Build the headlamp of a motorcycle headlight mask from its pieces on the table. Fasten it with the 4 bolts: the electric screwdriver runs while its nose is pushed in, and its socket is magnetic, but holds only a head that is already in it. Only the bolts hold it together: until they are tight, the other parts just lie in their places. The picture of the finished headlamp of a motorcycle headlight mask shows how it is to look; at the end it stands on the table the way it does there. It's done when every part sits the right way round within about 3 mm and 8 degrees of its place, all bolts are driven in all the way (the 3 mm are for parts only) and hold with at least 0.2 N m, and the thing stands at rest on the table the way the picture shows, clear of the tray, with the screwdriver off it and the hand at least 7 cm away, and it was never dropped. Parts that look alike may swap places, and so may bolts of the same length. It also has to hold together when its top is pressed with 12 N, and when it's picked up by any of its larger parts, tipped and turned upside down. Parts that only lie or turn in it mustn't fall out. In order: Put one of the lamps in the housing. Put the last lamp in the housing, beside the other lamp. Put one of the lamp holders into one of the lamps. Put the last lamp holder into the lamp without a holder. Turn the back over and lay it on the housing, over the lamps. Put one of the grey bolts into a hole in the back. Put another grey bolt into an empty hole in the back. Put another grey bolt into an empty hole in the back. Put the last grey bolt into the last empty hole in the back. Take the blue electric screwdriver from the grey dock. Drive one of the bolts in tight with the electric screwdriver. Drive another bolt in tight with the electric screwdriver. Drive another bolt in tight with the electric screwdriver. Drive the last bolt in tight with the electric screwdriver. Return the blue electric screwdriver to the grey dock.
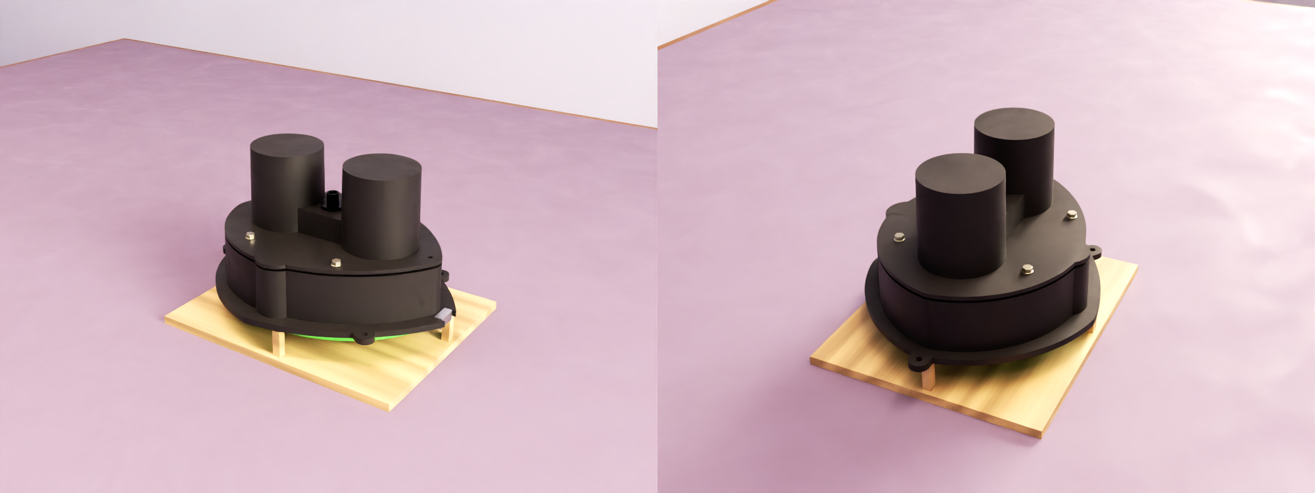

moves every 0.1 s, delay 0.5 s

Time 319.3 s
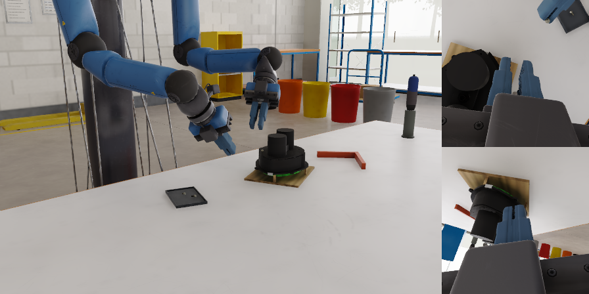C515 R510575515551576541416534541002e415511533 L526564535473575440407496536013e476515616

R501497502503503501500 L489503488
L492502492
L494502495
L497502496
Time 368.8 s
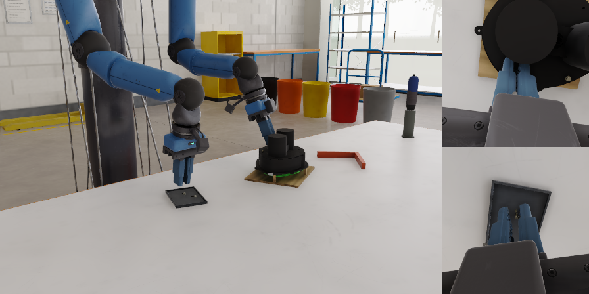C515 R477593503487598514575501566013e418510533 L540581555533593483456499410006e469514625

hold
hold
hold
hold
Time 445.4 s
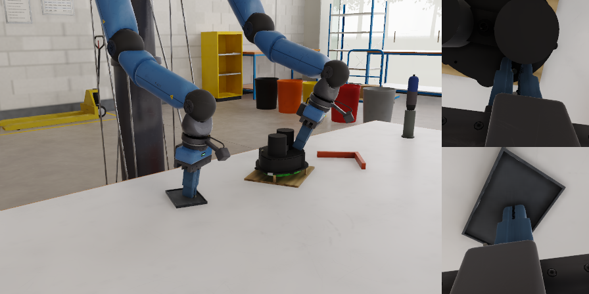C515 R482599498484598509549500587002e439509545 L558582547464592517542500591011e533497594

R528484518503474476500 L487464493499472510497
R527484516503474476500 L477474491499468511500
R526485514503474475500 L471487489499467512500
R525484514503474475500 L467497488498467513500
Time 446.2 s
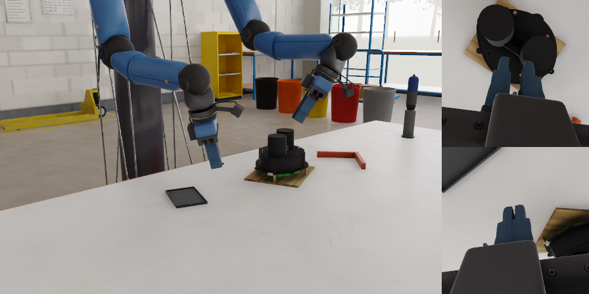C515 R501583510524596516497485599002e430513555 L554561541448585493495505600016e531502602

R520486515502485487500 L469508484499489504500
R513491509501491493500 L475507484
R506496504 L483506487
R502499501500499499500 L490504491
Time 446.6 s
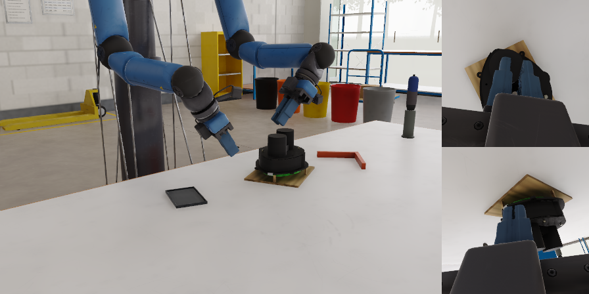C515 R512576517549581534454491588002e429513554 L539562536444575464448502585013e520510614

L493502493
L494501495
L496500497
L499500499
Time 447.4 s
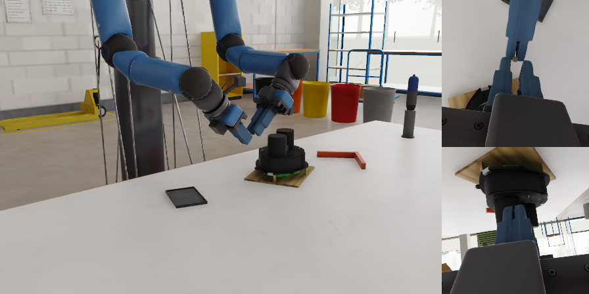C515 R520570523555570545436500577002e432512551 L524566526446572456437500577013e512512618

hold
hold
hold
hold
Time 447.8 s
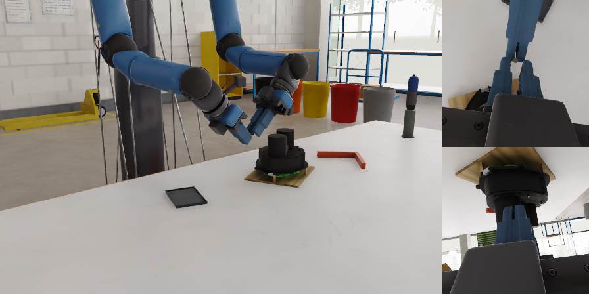C515 R520570523555570545436500577002e432512551 L524566526446572456437500577013e512512618

hold
hold
hold
hold
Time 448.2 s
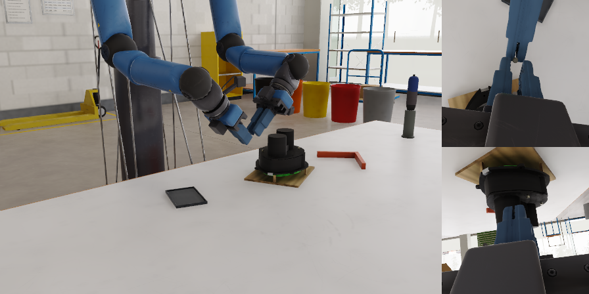C515 R520570523555570545436500577002e432512551 L524566526446572456437500577013e512512618

hold
hold
hold
hold
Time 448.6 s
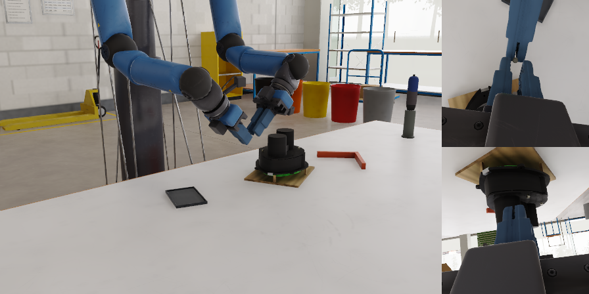C515 R520570523555570545436500577002e432512551 L524566526446572456437500577013e512512618

hold
hold
hold
hold
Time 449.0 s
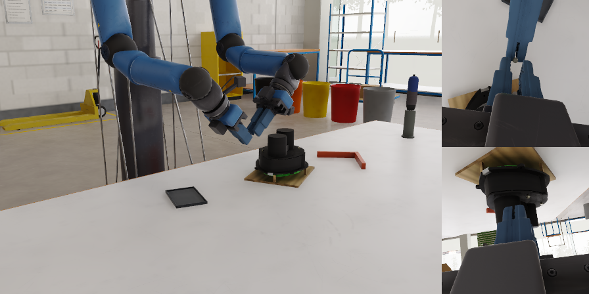C515 R520570523555570545436500577002e432512551 L524566526446572456437500577013e512512618

hold
hold
hold
hold
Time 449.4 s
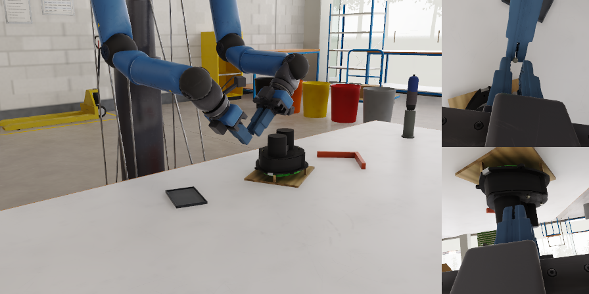C515 R520570523555570545436500577002e432512551 L524566526446572456437500577013e512512618

L498500499
L497500498
L497500498
L497500498500499500500
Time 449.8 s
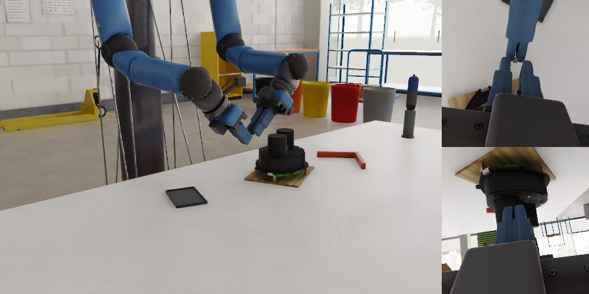C515 R520570523555570545436500577002e432512551 L524566526446572456437500577013e512512618

L496500497
L496500497
L497500498
L498500498
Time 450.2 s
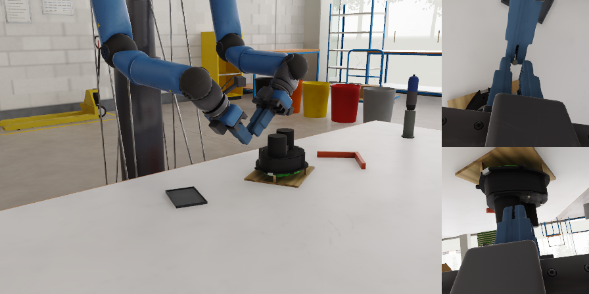C515 R520570523555570545436500577002e432512551 L523566525446572456437500577013e511512618

hold
hold
hold
hold
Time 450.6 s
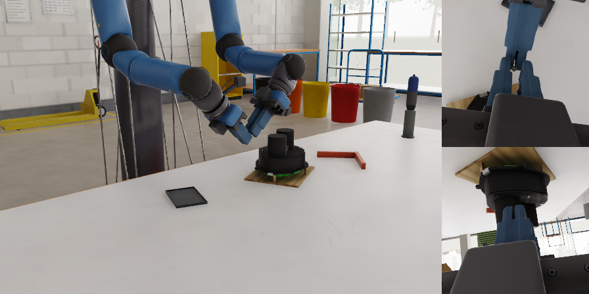C515 R520570523555570545436500577002e432512551 L521567524446572456436500577013e511512618

L500499500500500500487
hold
hold
hold
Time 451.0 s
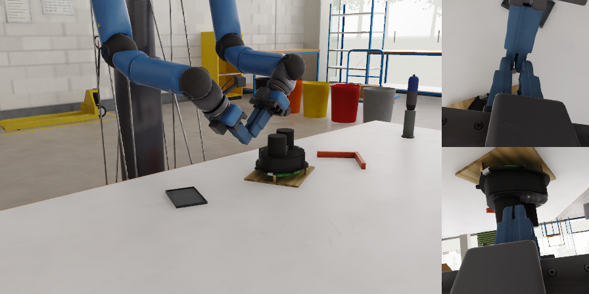C515 R520570523555570545436500577002e432512551 L521567524446572456436500577013e511512617

hold
L500500501
hold
hold
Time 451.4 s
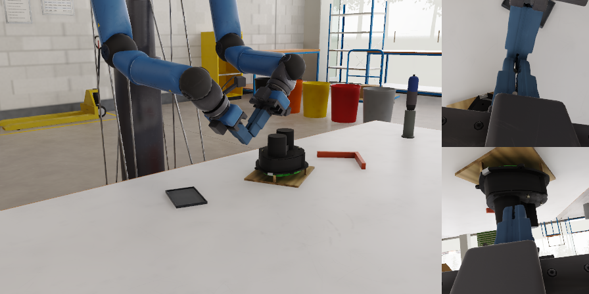C515 R520570523555570545436500577002e432512551 L521566523446572456436500577006e511512617

hold
hold
hold
hold
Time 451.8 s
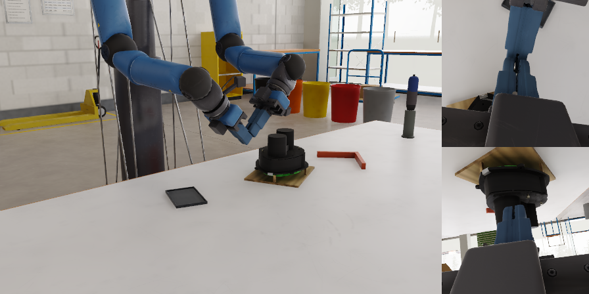C515 R520570523555570545436500577002e432512551 L521567523446572455436500577006e511512617

hold
hold
hold
hold
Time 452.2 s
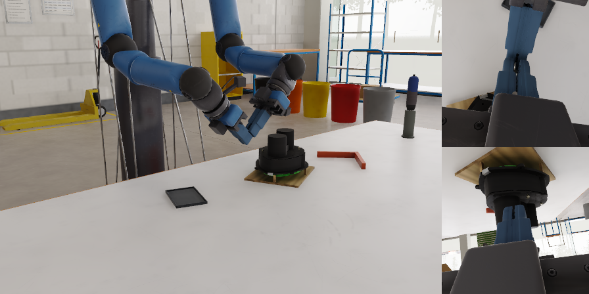C515 R520570523555570545436500577002e432512551 L521567524446572455436500577006e511512617

hold
hold
hold
hold
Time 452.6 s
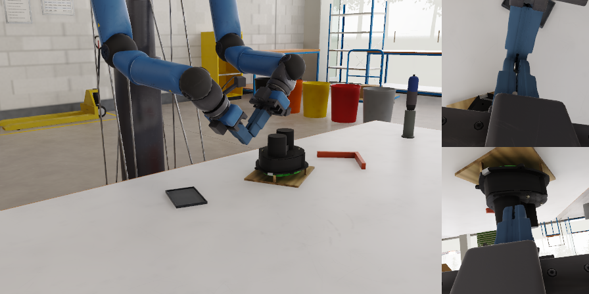C515 R520570523555570545436500577002e432512551 L521567524446572455436500577006e511512617

hold
hold
hold
hold
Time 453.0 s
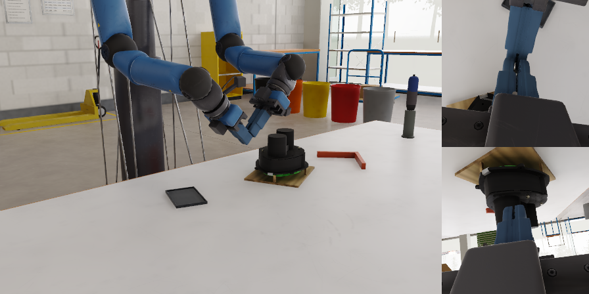C515 R520570523555570545436500577002e432512551 L521567524446572455436500577006e511512617

hold
hold
hold
hold
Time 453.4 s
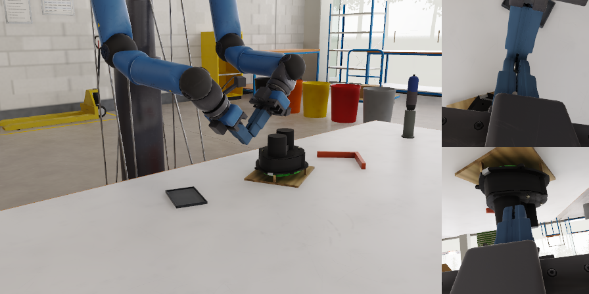C515 R520570523555570545436500577002e432512551 L521567524446572455436500577006e511512617

hold
hold
hold
hold
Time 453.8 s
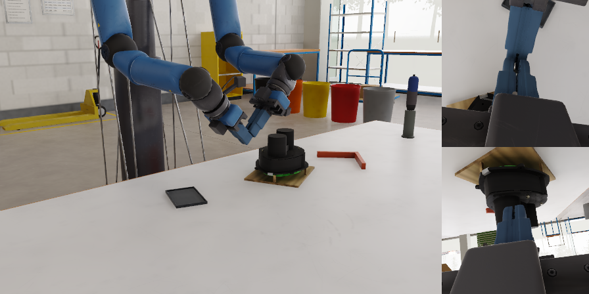C515 R520570523555570545436500577002e432512551 L521567524446572455436500577006e511512617

hold
hold
hold
hold
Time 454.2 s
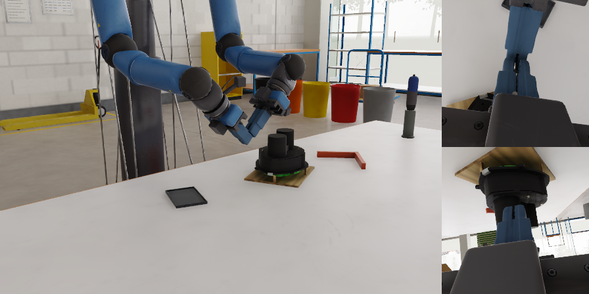C515 R520570523555570545436500577002e432512551 L521567524446572455436500577006e511512617

hold
hold
hold
hold
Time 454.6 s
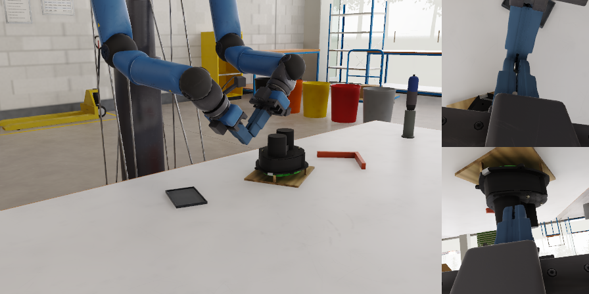C515 R520570523555570545436500577002e432512551 L521567524446572455436500577006e511512617

hold
hold
hold
hold
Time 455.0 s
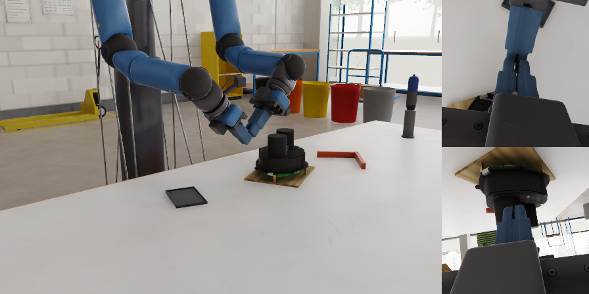C515 R520570523555570545436500577002e432512551 L521567524446572455436500577006e511512617

hold
hold
hold
hold
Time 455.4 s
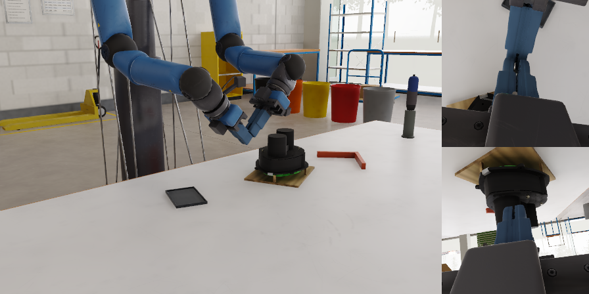C515 R520570523555570545436500577002e432512551 L521567524446572455436500577006e511512617

hold
R500499500500501500514
R500499500500501500509
hold
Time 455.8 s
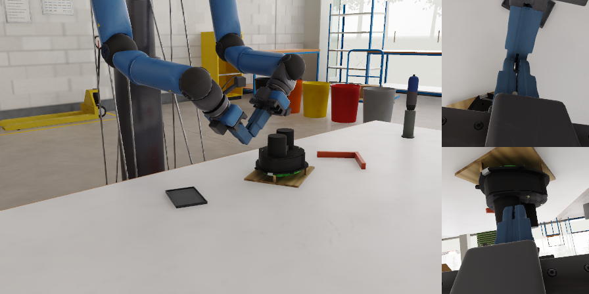C515 R520570523555570545436500577002e432512551 L521567524446572455436500577006e511512617

hold
hold
hold
R499500500
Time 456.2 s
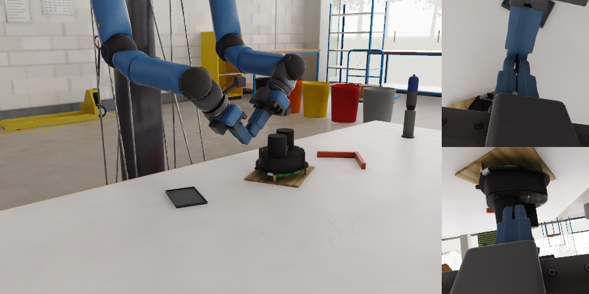C515 R520570523555571545437500577002e432512551 L521567524446572455436500577006e511512617

R497498499 L502497501
R495494496 L505493504
R493486495 L514492506500504498500
R493478495 L525493507501510496500
R495479496 L532495506502518492500
